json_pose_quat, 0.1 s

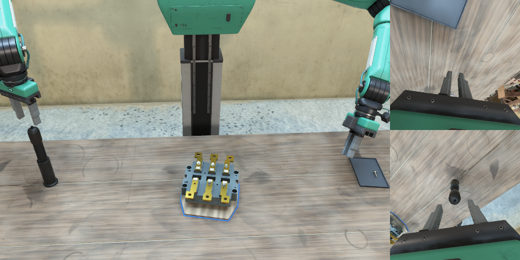R 407 -546 269, 0 0 -100, -50 -86 0, 58. L 454 437 130, 37 -33 -87, 93 10 36, 15. Camera 1298 -93 864, -80 4 -60, 5 100 0
{"right": {"position": [0.407, -0.546, 0.269], "rotation": [0.000, 0.965, -0.261, 0.001], "gripper": 0.058}, "left": {"position": [0.454, 0.437, 0.130], "rotation": [0.255, 0.672, 0.695, 0.012], "gripper": 0.015}}

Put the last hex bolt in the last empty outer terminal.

{"left": {"position": [0.447, 0.477, 0.117], "rotation": [0.258, 0.547, 0.796, 0.003]}}
